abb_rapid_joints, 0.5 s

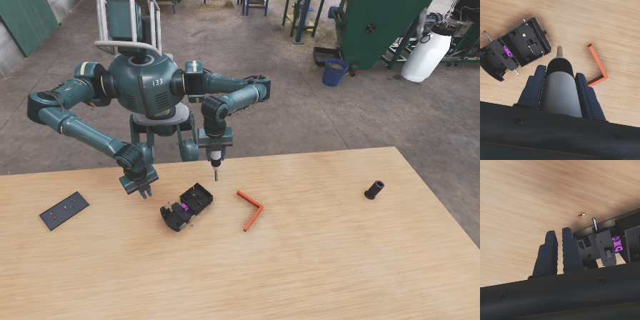R joints 110 6 -115 74 -64 74 -150, 505 4 118, 0 0 -100, -51 86 0, 8. L joints 112 51 -92 94 -75 105 -136, 466 267 252, 0 0 -100, 1 100 0, 37. Torso joints 285. Base. Camera 1007 230 863, -64 15 -75, 16 99 6
T_ROB_R: MoveAbsJ [110.0,5.7,-115.5,74.3,-63.8,74.3,-150.0], vmax, fine, tool0;
T_ROB_R: g_MoveTo 8.4;
T_ROB_L: MoveAbsJ [112.3,50.6,-91.8,93.5,-74.6,104.6,-136.2], vmax, fine, tool0;
T_ROB_L: g_MoveTo 36.6;
Set_torso [284.9];
Set_base [0.0,0.0,0.0];

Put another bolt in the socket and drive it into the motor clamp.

T_ROB_R: MoveAbsJ [112.3,3.2,-115.3,80.6,-62.9,71.8,-142.6], vmax, fine, tool0;
T_ROB_R: g_MoveTo 9.2;
T_ROB_L: MoveAbsJ [112.4,50.6,-91.7,93.5,-74.6,104.7,-136.1], vmax, fine, tool0;
T_ROB_L: g_MoveTo 0.0;
